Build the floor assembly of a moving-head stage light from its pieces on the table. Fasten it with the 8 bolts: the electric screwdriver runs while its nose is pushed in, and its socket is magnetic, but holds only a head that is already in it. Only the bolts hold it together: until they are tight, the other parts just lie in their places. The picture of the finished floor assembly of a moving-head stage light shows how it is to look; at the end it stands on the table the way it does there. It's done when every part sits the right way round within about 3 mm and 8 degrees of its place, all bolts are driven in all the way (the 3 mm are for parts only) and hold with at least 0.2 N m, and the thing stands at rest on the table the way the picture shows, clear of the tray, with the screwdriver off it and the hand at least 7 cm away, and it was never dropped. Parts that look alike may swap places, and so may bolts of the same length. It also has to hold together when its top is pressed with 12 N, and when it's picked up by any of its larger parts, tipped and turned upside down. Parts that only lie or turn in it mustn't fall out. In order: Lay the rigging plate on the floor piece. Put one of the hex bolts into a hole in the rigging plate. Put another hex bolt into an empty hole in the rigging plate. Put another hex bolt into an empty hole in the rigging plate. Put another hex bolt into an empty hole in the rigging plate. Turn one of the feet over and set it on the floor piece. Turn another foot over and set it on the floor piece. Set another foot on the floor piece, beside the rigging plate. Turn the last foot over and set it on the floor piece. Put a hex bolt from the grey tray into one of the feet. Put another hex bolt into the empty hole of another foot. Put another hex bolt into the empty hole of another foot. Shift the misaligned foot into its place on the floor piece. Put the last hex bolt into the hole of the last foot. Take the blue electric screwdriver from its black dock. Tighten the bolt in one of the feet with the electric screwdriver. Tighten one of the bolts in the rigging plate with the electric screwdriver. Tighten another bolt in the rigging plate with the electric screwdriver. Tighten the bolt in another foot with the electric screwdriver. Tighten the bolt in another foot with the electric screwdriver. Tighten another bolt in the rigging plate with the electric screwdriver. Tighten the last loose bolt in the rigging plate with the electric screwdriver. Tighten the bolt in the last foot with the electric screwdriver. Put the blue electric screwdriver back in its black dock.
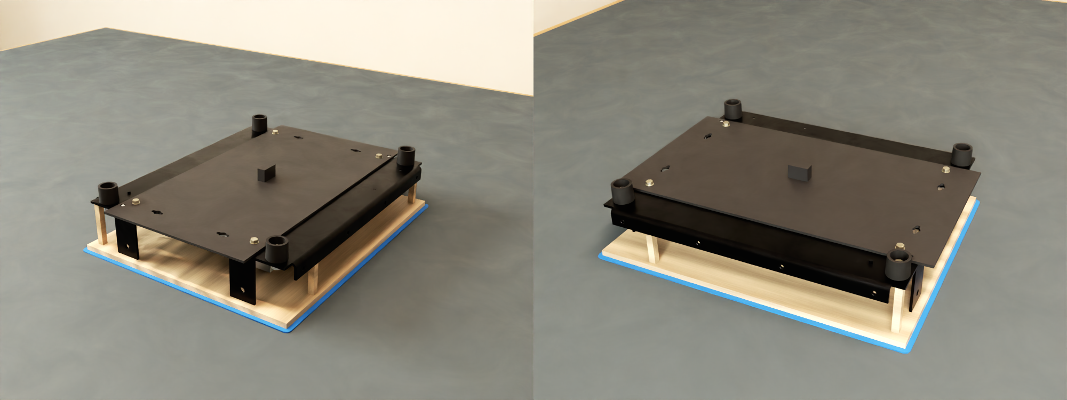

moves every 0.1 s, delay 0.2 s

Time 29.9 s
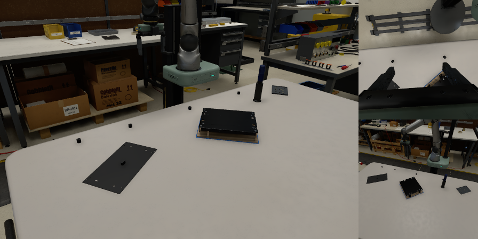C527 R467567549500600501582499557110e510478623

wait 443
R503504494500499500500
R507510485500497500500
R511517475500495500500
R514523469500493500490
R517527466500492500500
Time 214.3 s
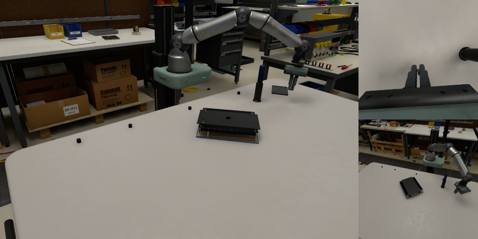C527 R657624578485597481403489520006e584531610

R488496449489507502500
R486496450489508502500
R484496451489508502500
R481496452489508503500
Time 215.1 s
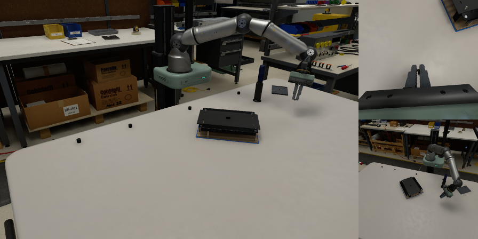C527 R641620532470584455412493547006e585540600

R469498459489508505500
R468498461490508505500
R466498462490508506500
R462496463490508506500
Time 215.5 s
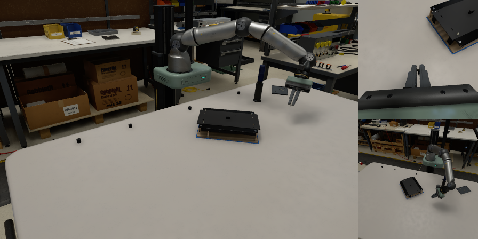C527 R630619516459575448418495557006e584543596

R461497466491508506500
R459498469491509506500
R458500471491509506500
R456500472492508507500
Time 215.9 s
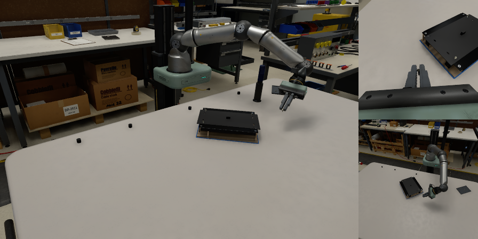C527 R613618501446563444426496567006e583547591

R455500474492508507500
R455501476492508507500
R456503479493507507500
R459507482494507506500
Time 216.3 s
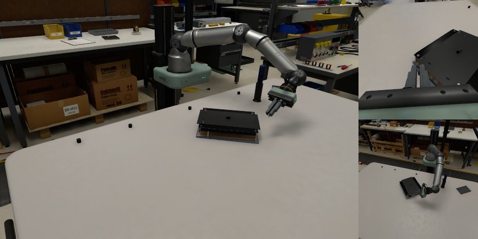C527 R593618489433550445436499577006e581550586

R471512488496505504500
R485515493498502502500
R495510498
hold
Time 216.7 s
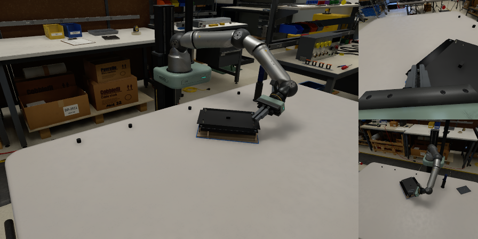C527 R578622482425540448443500582006e579555581

hold
hold
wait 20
R501502500
R503504500
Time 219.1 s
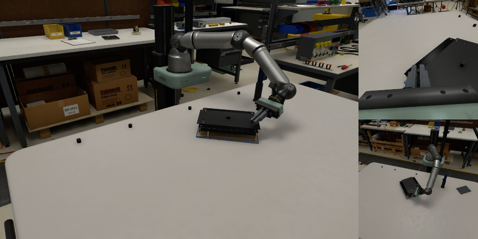C527 R577624482425540447443500582006e579557580

R503506501499500500500
R502504501
R501502500
R500502500
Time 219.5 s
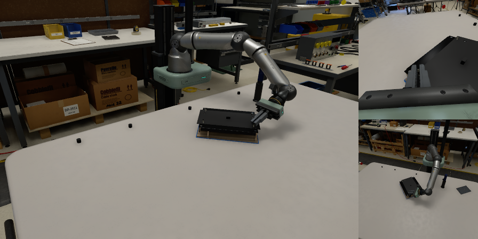C527 R578626482425540447443501582006e579559580

R499502500
R499502499
hold
R498502499
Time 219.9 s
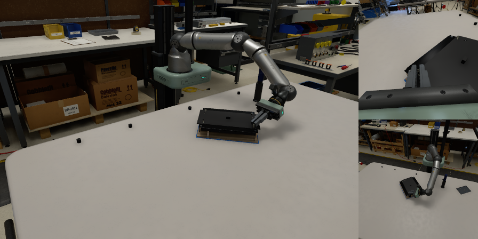C527 R578626482425539447442501582006e579559580

R499502500500500500500
R500501500499500502500
R500500500497500505500
R501500500495500507500
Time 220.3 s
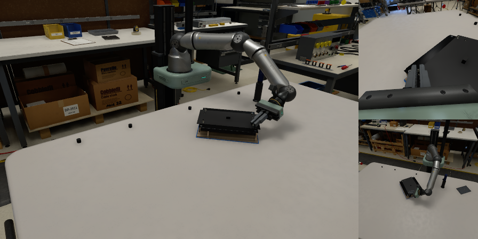C527 R578626482425539447443501582006e579560580

R501500501494501508500
R501500501494500508500
R501500501494500508500
R501500501494500508500
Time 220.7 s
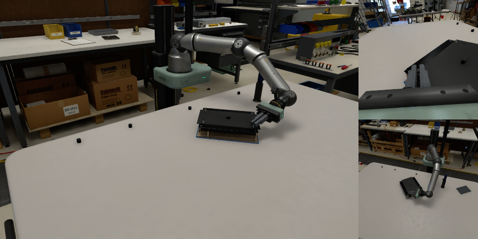C527 R578626482421525444443501582006e580568581

R501501500496500506500
R500500500498500503500
hold
hold
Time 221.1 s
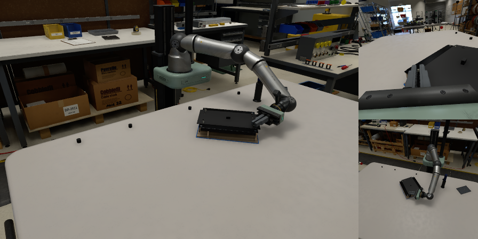C527 R579626482419515443443501582006e580575581

hold
hold
hold
hold
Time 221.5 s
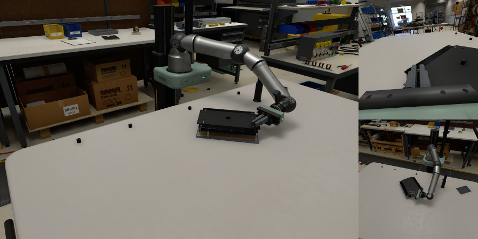C527 R579626483419515443443501582006e580575581

R500501500
R500502500
hold
R500500500500500500514
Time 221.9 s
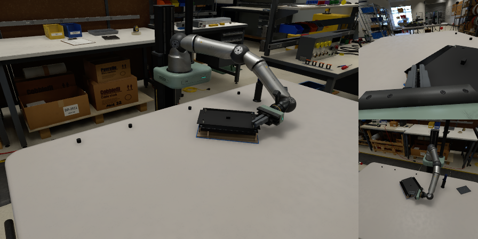C527 R578627483419515443443501582006e580575581

R500500500500500500507
hold
hold
hold
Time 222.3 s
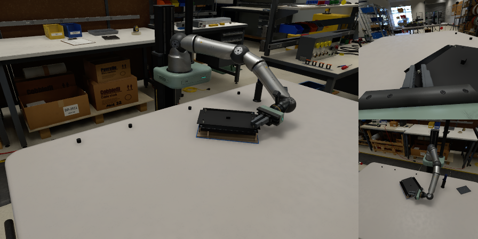C527 R578627483419515443443501582013e580575581

hold
hold
hold
hold
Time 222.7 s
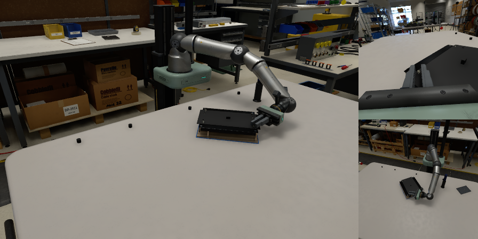C527 R578627483419515443443501582013e580575581

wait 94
R500499500
R500490500
R498481500500501499500
R486477504503504495500
